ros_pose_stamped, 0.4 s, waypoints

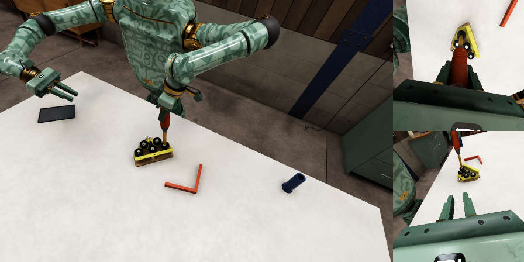R 534 -75 198, -28 86 -42, 95 30 -2, 22. L 444 288 228, 6 -24 -97, 98 18 1, 36. Base. Camera 850 552 711, -63 -20 -75, -44 88 14
right_pose: {position: {x: 0.5335, y: -0.0748, z: 0.1976}, orientation: {x: -0.502, y: -0.678, z: -0.310, w: 0.438}}
right_gripper: {position: 0.0215}
left_pose: {position: {x: 0.4437, y: 0.2876, z: 0.2284}, orientation: {x: 0.637, y: 0.761, z: -0.074, w: 0.099}}
left_gripper: {position: 0.0362}
base: {forward: 0.0000, left: 0.0000, turn_left: 0.000}

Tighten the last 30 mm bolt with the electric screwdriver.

right_pose: {position: {x: 0.5338, y: -0.0748, z: 0.1978}, orientation: {x: -0.503, y: -0.678, z: -0.309, w: 0.438}}
left_pose: {position: {x: 0.4431, y: 0.2884, z: 0.2246}, orientation: {x: 0.637, y: 0.762, z: -0.071, w: 0.090}}
left_gripper: {position: 0.0267}
base: {forward: 0.0000, left: 0.0001, turn_left: 0.000}
